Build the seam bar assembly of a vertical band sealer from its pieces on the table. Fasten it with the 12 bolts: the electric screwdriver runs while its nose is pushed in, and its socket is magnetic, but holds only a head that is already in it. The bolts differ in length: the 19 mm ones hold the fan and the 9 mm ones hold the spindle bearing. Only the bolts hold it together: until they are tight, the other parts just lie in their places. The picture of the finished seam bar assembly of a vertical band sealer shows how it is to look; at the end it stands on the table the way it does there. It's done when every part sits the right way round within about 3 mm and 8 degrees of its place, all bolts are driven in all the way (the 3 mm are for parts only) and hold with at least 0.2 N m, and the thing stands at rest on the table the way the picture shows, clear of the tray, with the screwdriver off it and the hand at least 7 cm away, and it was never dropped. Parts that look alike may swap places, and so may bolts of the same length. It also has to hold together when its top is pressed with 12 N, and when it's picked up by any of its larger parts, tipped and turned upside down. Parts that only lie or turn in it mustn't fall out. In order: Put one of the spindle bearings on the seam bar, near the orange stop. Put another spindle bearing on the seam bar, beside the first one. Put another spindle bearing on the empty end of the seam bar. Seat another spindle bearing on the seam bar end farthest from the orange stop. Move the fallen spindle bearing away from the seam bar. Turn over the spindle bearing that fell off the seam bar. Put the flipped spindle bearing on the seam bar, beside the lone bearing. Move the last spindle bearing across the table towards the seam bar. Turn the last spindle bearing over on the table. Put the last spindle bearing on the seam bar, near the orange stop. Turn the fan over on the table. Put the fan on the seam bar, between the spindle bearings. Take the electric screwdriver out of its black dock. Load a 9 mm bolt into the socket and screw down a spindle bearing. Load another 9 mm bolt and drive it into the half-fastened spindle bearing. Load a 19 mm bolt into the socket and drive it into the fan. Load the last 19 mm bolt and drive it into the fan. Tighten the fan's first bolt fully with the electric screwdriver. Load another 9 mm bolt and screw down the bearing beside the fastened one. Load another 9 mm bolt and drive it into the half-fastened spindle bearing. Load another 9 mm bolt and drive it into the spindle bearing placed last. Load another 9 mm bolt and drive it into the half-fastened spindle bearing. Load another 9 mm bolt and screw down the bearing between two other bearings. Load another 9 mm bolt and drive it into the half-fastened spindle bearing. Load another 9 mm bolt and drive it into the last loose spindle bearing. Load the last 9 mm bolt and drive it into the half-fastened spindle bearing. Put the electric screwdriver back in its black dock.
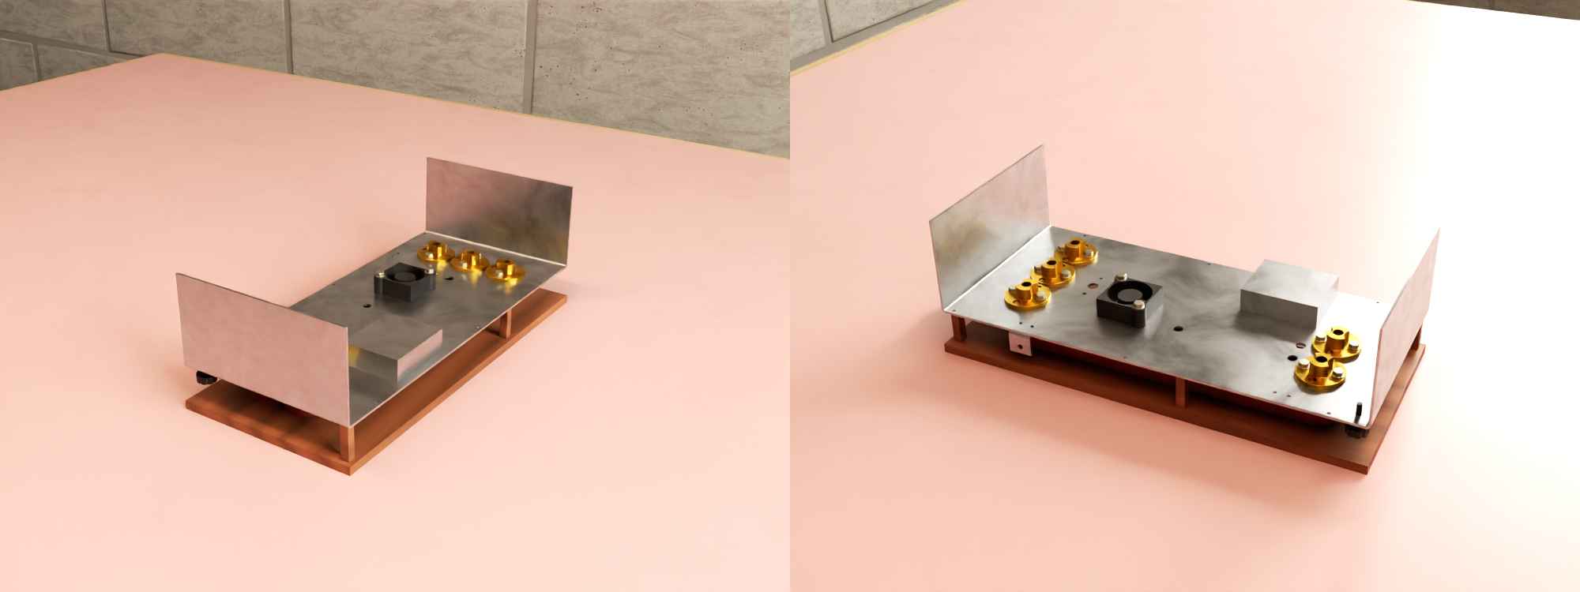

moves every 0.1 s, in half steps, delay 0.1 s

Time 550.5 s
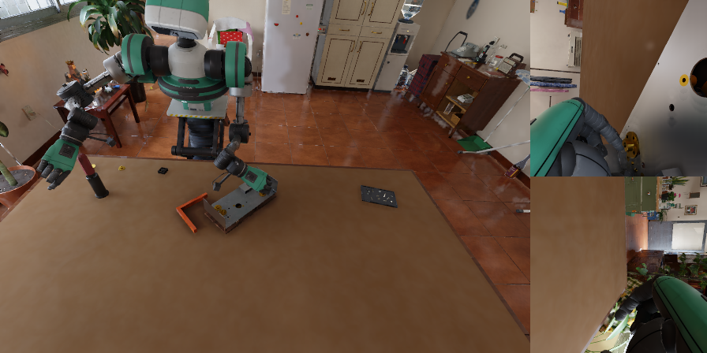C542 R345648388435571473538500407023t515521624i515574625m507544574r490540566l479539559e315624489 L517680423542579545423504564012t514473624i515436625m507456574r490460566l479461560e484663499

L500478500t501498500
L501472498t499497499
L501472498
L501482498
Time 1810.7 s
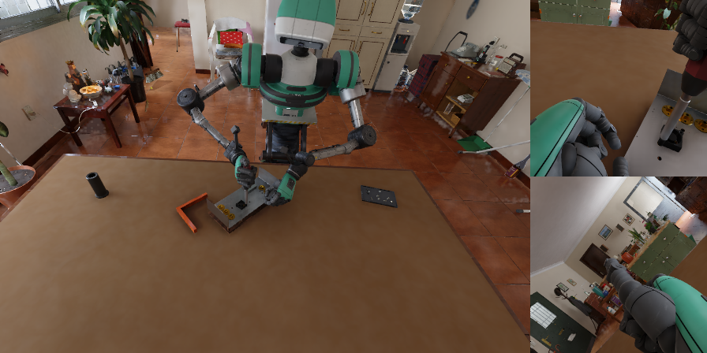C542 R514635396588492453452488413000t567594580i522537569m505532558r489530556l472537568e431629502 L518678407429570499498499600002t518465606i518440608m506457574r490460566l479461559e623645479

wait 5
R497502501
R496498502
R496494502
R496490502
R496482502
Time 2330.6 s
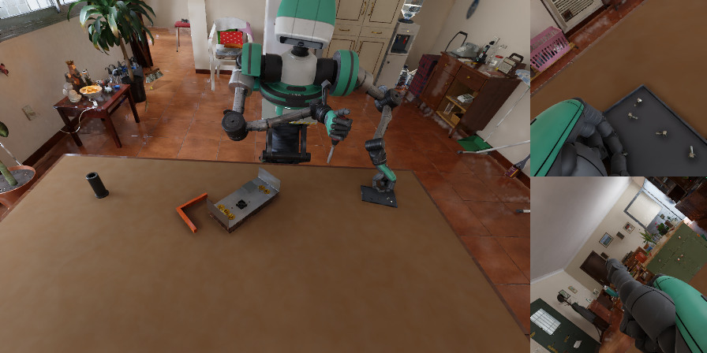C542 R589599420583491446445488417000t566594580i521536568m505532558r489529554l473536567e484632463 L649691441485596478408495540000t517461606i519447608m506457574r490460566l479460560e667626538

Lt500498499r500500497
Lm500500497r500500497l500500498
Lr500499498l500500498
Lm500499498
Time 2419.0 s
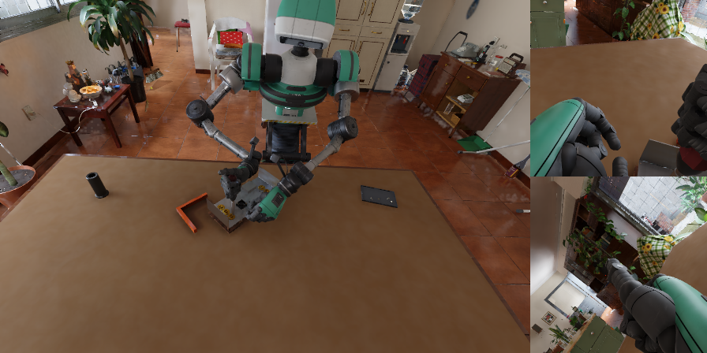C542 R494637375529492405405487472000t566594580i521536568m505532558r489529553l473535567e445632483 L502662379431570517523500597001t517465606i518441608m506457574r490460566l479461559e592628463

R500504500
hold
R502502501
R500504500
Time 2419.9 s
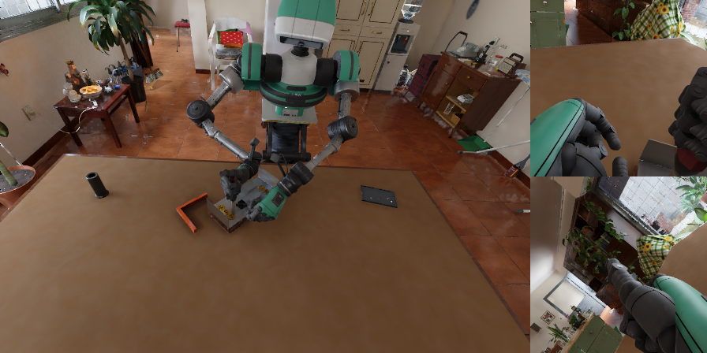C542 R494638375529492405405487472000t566594580i521536568m505532558r489529553l473535567e445632483 L503662379431570517523500597001t517465606i518441608m506457574r490460566l479461559e592628463

R501514498
hold
hold
Rl499501497
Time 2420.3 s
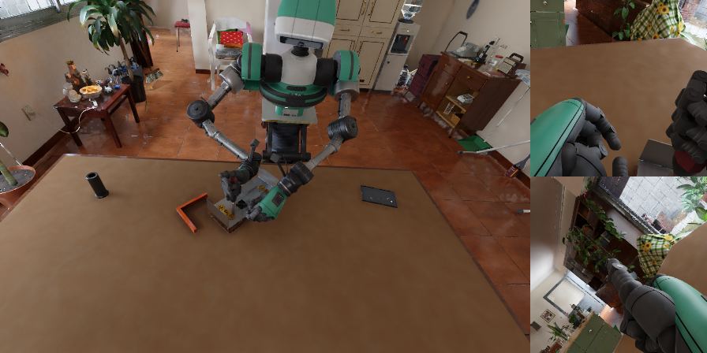C542 R494639375530493405405487471000t566594580i521536568m506531557r489529553l473535567e445633483 L502662379431570517523500597001t517465606i518441608m506457574r490460566l479461559e592628463

hold
hold
hold
hold
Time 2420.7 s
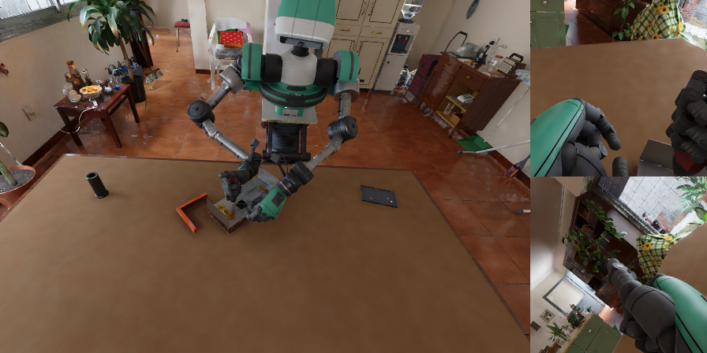C542 R494639375529493405405487472000t566594580i521536568m506532557r489529553l473535567e445633483 L503662379431570517523500597001t517465606i518441608m506457574r490460566l479461559e592628463

hold
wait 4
R499500502
R499494504
R499490504
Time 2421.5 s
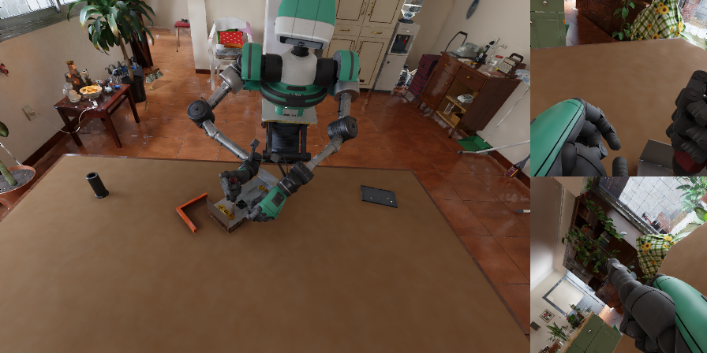C542 R494639375529493405405487472000t566594580i521536568m505532557r489529553l473535567e445633483 L503662379431570517523500597001t517465606i518441608m506457574r490460566l479461559e592628463

R499486504
R499476502
R499470502
R499480502
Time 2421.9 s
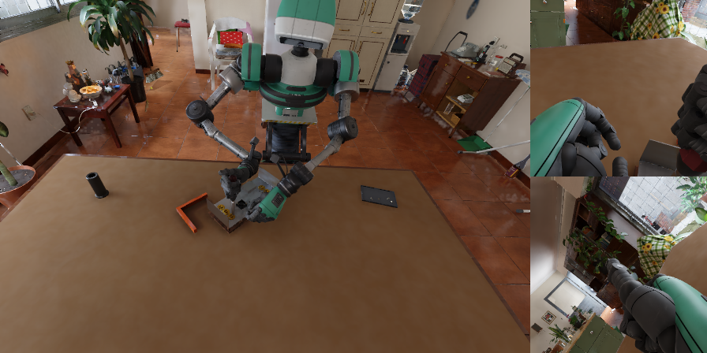C542 R494636375529492405405487472000t566594580i521536568m505532557r489529553l472535567e444632483 L502662378431570517523500597001t517465606i518441608m506457574r490460566l479461559e592628462

hold
hold
hold
R502498501
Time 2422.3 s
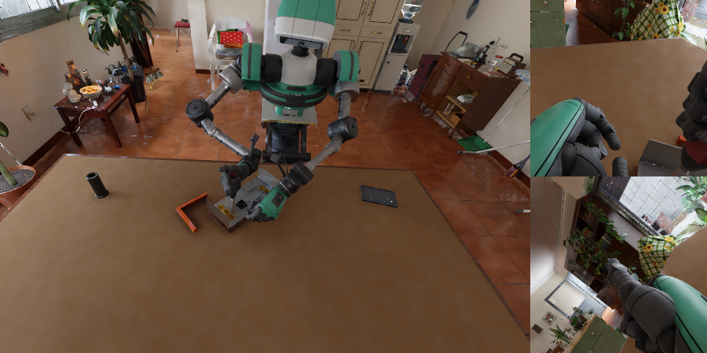C542 R494634375529492405405487472000t566594580i521536568m505532557r489529553l472535567e444632483 L502662379431570517523500597001t517465606i518441608m506457574r490460566l479461559e592628463

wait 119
Le505494496
Le512482489
Le517472485
Le515468484
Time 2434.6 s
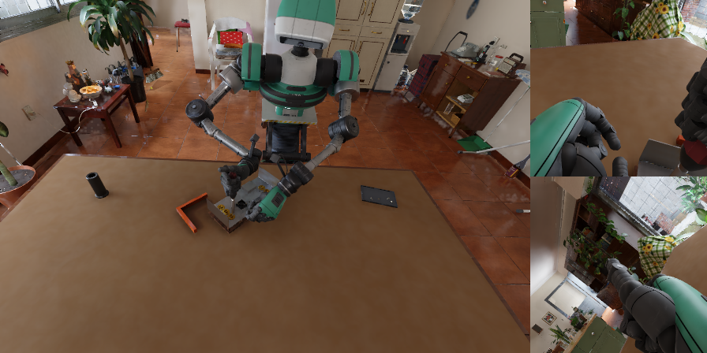C542 R494634375529492405405487472000t566594580i521536568m505532557r489529553l472535567e444632483 L502662379431570517523500597001t517465606i518441608m506457574r490460566l479461559e593626462

Le513466484
Le512464486
Le509464487
Le506466487
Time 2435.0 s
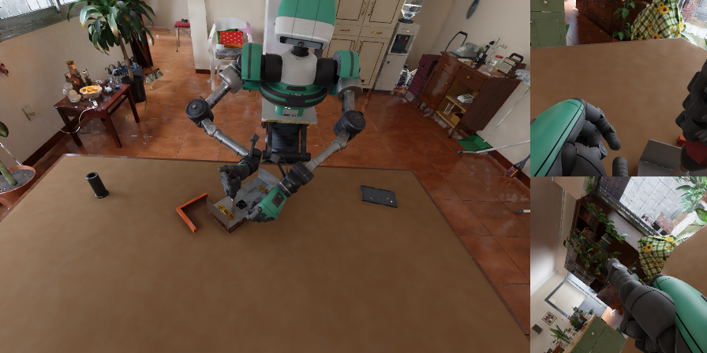C542 R494634375529492405405487472000t566594580i521536568m505532557r489529553l472535567e444632483 L502662379431570517523500597001t517465606i518441608m506457574r490460566l479461559e596619459

Le503466488
Le501472491
hold
hold
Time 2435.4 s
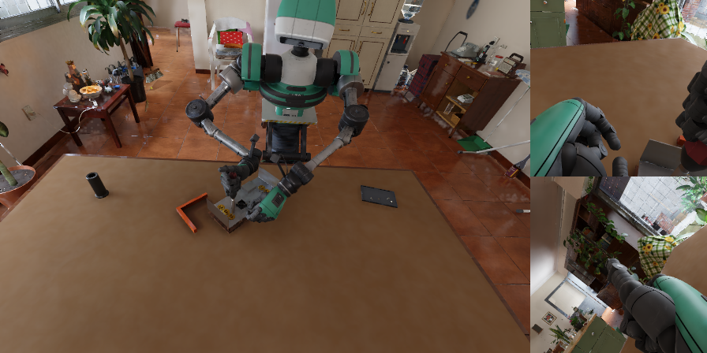C542 R494634375529492405405487472000t566594580i521536568m505532557r489529553l472535567e444632483 L502662378431570516523500597001t517465606i518441608m506457574r490460566l479461559e597613456

hold
hold
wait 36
R500496500 L509498504499500497500
R502488501e495490497 L536498512499500494500
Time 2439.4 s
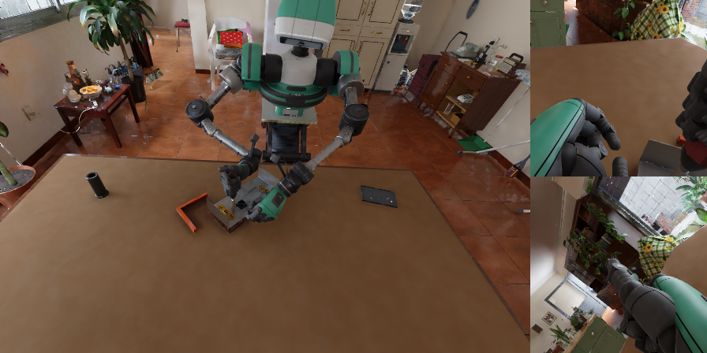C542 R494634375529492405405487472000t566594580i521536568m505532557r489529553l472535567e444632483 L502662379431570517523500597001t517465606i518441608m506457574r490460566l479461559e597612456

R502478501 L565500521498500489500i500499500
R502472501 L589502528498500484500
R502470501 L598502534499500483500
R501468503 L595502534498496484500e585444509
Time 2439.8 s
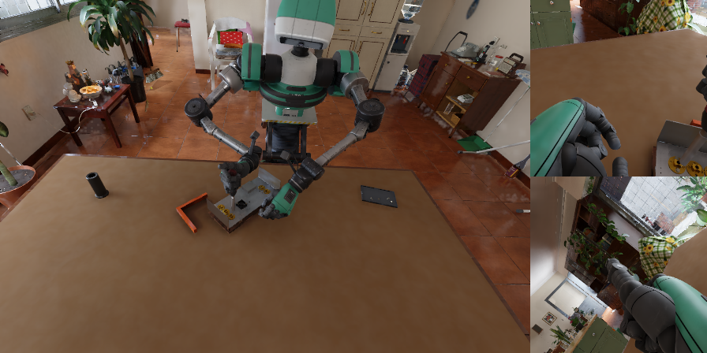C542 R494630375529492405405487472000t566594580i521536568m505532557r489529553l472535567e443630483 L516663383437576515522499597002t517465606i518440608m506457574r490460566l479461559e610607455

R500470500 L585504535500488486500
R502472501 L573504531502476487500
R507474504 L565504529503468488500
R514474507502498501500 L560504525502464489500
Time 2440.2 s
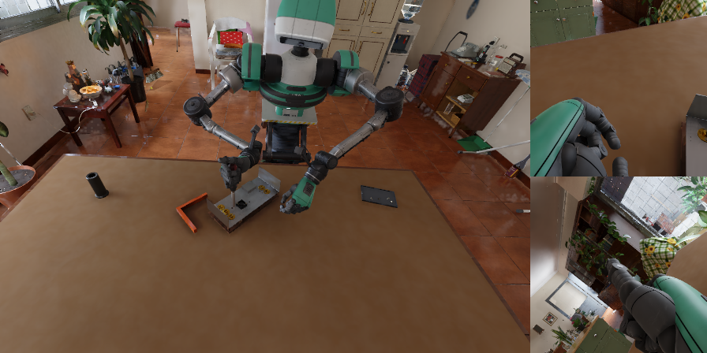C542 R494625375529492405405487472000t566594580i521536568m505532557r489529553l472535567e443629482 L531664388442581510514498599002t517465606i518440608m506457574r490460566l479461559e625596458

R522476510499496502500 L558502524502462489500
R532480514499494502500 L558500524502460489500
R537484517500494500500 L558498524502460489500
R538482518502494501500e507498490 L557502523502460489500
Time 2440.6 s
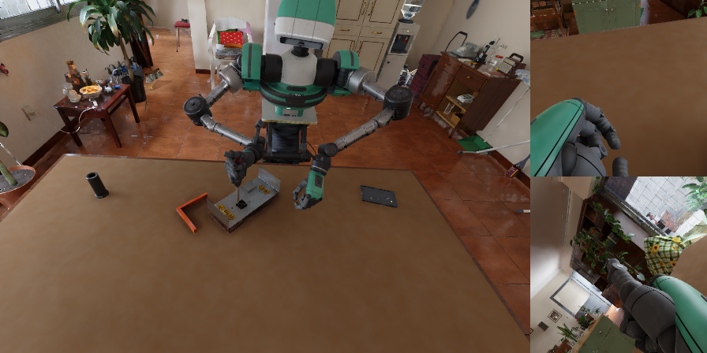C542 R499621377532491406406487470000t566594580i521536568m505532557r489529553l472535567e443628482 L545665393448585495484496599002t517465606i518440608m506457574r490460566l479461559e634595462

R538482518502494501500 L555502522502460489500
R538484518500494500500 L552502520504460491500
R538486518500494500500 L547502519506462492500
R538484518500494500500 L546504518507462493500
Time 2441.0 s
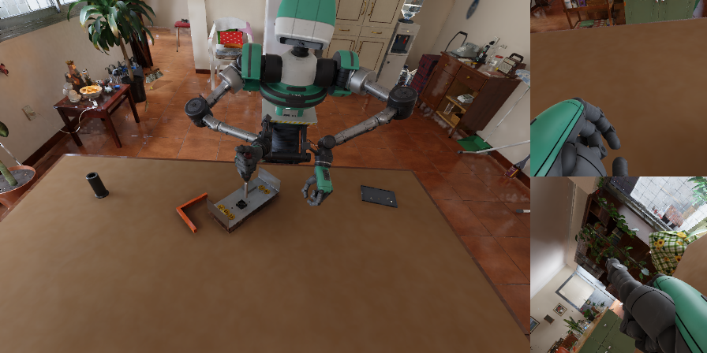C542 R507617381535491407407487466000t566594580i521536568m505532557r489529553l472535567e444629480 L556665397456589484458496590002t517465606i518440608m506457574r490460566l479461559e639596464

R539484517 L547504517507460493500
R537482517500496500500e513498487 L547504517507460493500
R537482517502494501500 L544504517507460493500
R539482517502494501500 L543504519507460493500
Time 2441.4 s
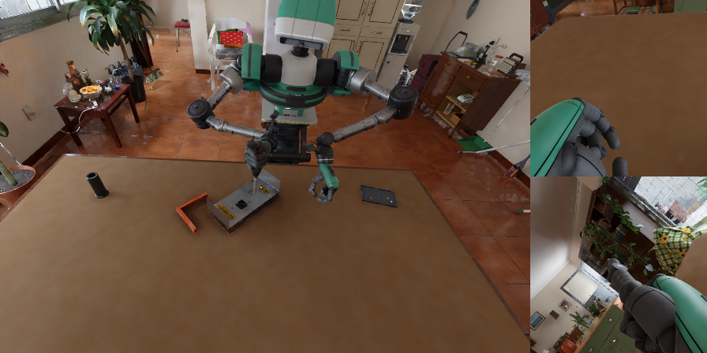C542 R514615384538491408408487463000t566594580i521536568m505532557r489529553l472535567e447630478 L564666400464591478438495578002t517465606i518440608m506457574r490460566l479461559e639596464

R541486518502494501500 L543504519507460493500
R541484518500494500500 L544504517507460493500
R539484517500494500500 L545506515506460494500
R539484517500494500500 L544506517506460494500
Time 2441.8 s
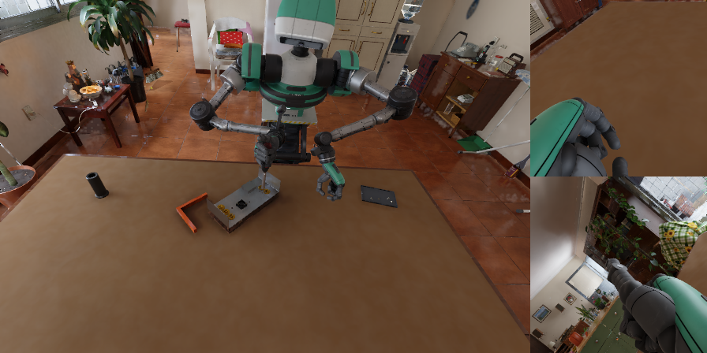C542 R522612388542492410410487460000t566594580i521536568m505532557r489529553l472535567e450630476 L574667404475593473419495558002t517465606i518440608m506457574r490460566l479461559e639596464

R540484519502494501500e519498486 L546508518507460497500
R540482519502494501500 L546506518506460499500
R539482517500494500500 L548508518506460499500
R539488517500494500500 L548508518506460499500
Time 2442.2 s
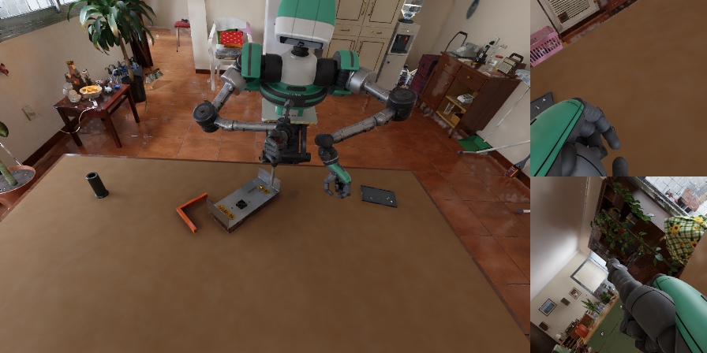C542 R531608392546492411411487455000t566594580i521536568m505532557r489529553l472535567e454630473 L584668408485595471405494529002t517465606i518440608m506457574r490460566l479461559e639597464

R539490517500494500500 L547506517506460499500
R539488517 L545506515506460499500
R539486517502494501500e523498484 L544506517506460499500
R541486518502494501500 L544508517506462499500e505502503
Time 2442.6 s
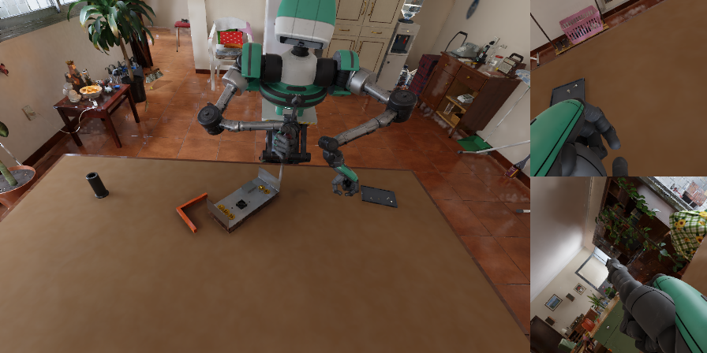C542 R539606395549491413413487453000t566594580i521536568m505532557r489529553l472535567e459632471 L594670411494596472400494502002t517465606i518440608m506457574r490460566l479461559e640599465

R538488518500494500500 L545508515504462501500
R540486519500494500500 L544506513503460499500
R540490519502494501500 L546508514503460499500
R542490520502494501500 L545508515503460499500e507492504
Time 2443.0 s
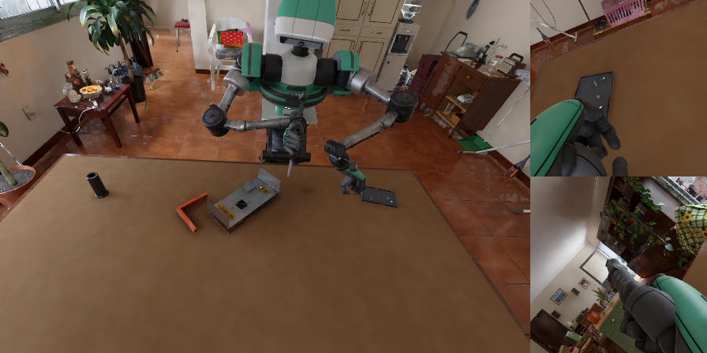C542 R547604399552491415415487449000t566594580i521536568m505532557r489529553l472535567e464632469 L603672414501596474404494474002t517465606i518440608m506457574r490460566l479461559e642600466

R540492519500494500500 L547510517500460500500
R541490518499494502500 L545508515500460500500e509486504
R541492518e530500487 L547512517500460500500e511488505
R541490518500494500500 L548508515500460500500
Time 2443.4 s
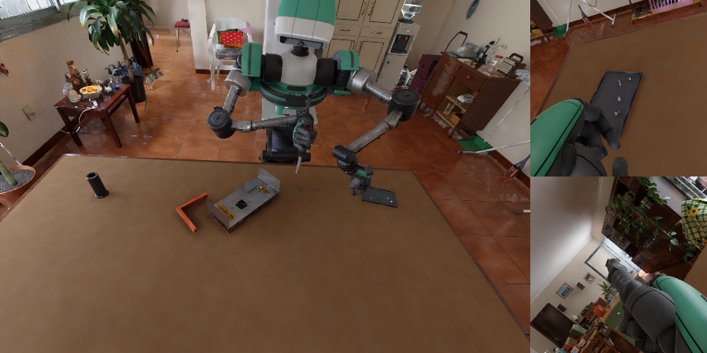C542 R556603403556491417417486446000t566594580i521536568m505532557r489529553l472535567e470633467 L612674417508597476414495449002t517465606i518440608m506457574r490460566l479461559e644599468

R540490519500494500500 L548506515500460500500
R539494521502494501500 L547510517502460501500
R539492521502494501500 L545510515500460500500
R538492518e528496490 L547510517500460500500
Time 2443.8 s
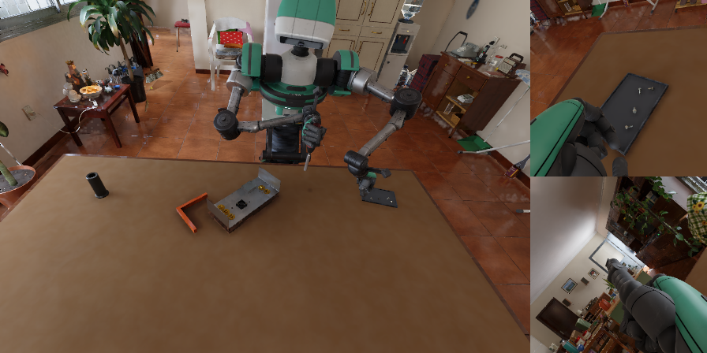C542 R564601407559492419419487443000t566594580i521536568m505532557r489529553l472535567e476633465 L622676420515597479432494427002t517465606i518440608m506457574r490460566l479461559e647599470

R539492517500494500500 L548508515500460500500
R538494518500494500500 L548508515500460500500
R540496519502494501500 L546508514500460500500
R540494519502494501500 L545510515500460500500
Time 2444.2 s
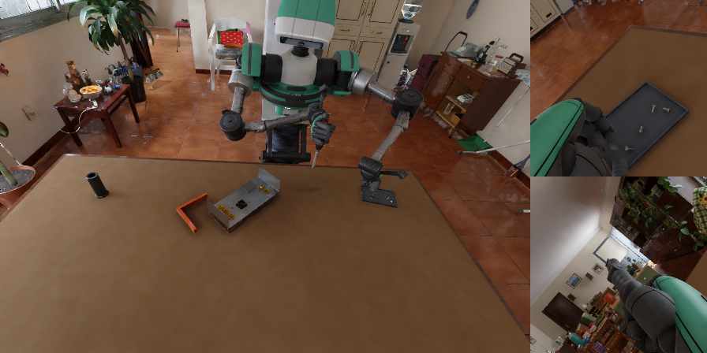C542 R572600410562491422421487440000t566594580i521536568m505532557r489529553l472535567e482633464 L632678424520597484455495411002t517465606i518440608m506457574r490460566l479461559e650601473

R541494518502494501500 L544508513500460500500
R538494518500494500500e530494494 L546510514500460500500
R538494518 L546510514500462500500
R535494516499496502500 L545510515500462500500
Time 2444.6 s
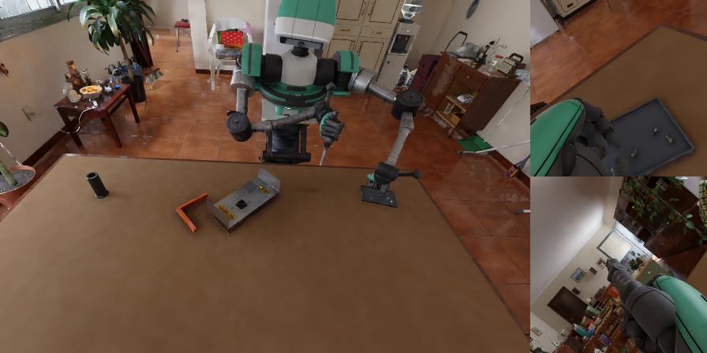C542 R579600413564491424423487437000t566594580i521536568m505532557r489529553l472535567e488633463 L640679426523597489478495403002t517465606i518440608m506457574r490460566l479461559e653603476

R532494514501496503500 L542512513500464500500
R526496512502496501500 L533520512500470500500
R518496509 L523522508500480500500
R508498506500498500500
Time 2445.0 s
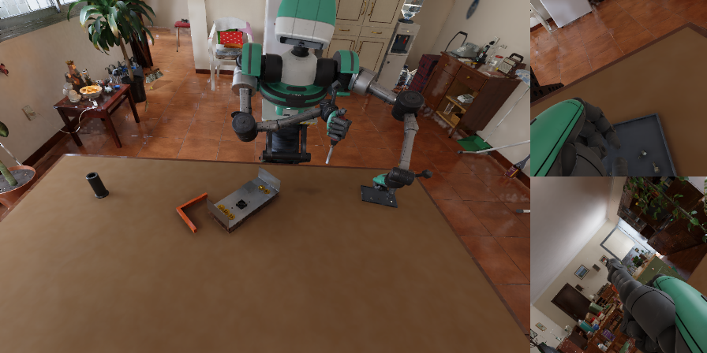C542 R586599417566492426425487435000t566594580i521536568m505532557r489529553l472535567e494632463 L649683429525597496505495400002t517465606i518440608m506457574r490460566l479461559e655604478

hold
hold
hold
hold
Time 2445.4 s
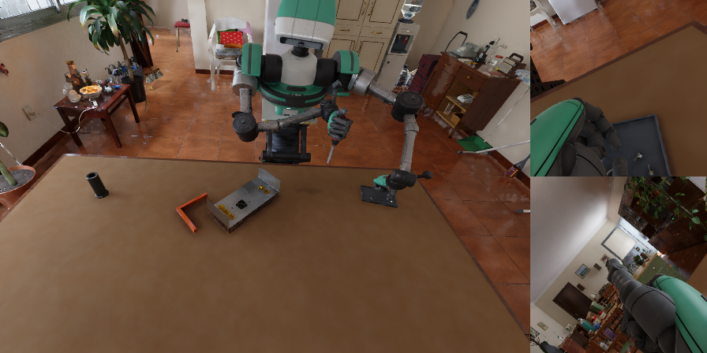C542 R587599417567491426426486435000t566594580i521536568m505532557r489529553l472535567e495632463 L649684429525597497507495400002t517465606i518440608m506457574r490460566l479461559e655605478

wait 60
L502504501
L506514502
L509522501
L510522499
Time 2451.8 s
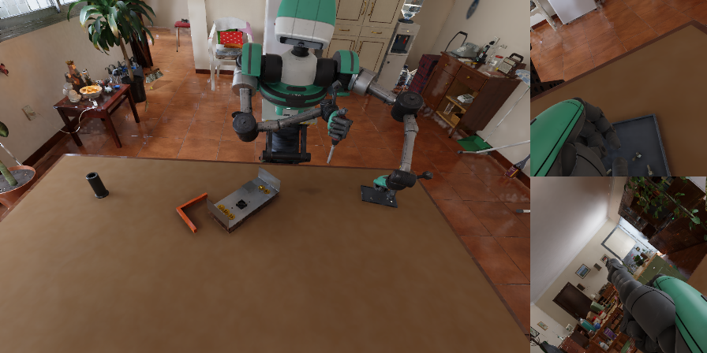C542 R587599417567491426426486435000t566594580i521536568m505532557r489529553l472535567e495632463 L650685429525597497507495400002t517465606i518440608m506457574r490460566l479461559e655606478

L512518501
L511512502
L508510503
L504508501
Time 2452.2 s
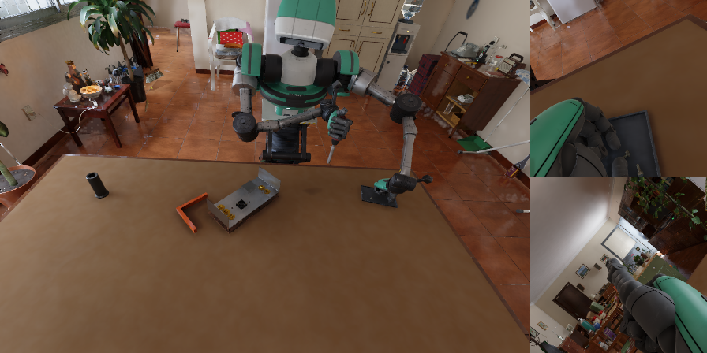C542 R587599417567491426426487435000t566594580i521536568m505532557r489529553l472535567e495632463 L652689429525597497507495400002t517465606i518440608m506457574r490460566l479461559e654607478

L500508500
hold
L500504500
L500502500
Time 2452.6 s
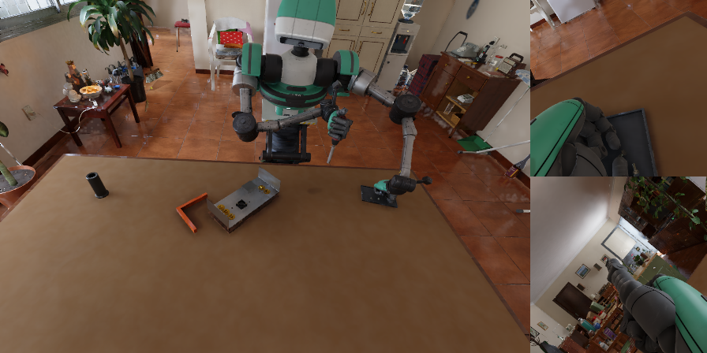C542 R587599417567491426426486435000t566594580i521536568m505532557r489529553l472535567e495632463 L652691429525597497507495400002t517465606i518440608m506457574r490460566l479461559e654608478

hold
hold
Li500500501
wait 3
Li499499501
hold
hold
L499502497
L501502496
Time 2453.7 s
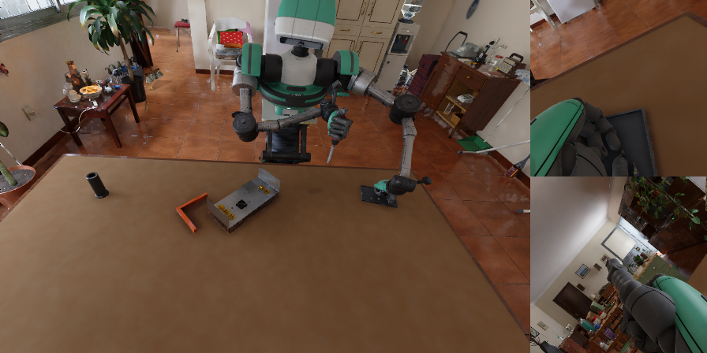C542 R587599417567491426426486435000t566594580i521536568m505532557r489529553l472535567e495632463 L653691429525597497507495400002t517465606i518441608m506457574r490460566l479461559e654608478

L501504496
hold
hold
Lt500499500i500501501
Lt500496500i500505500
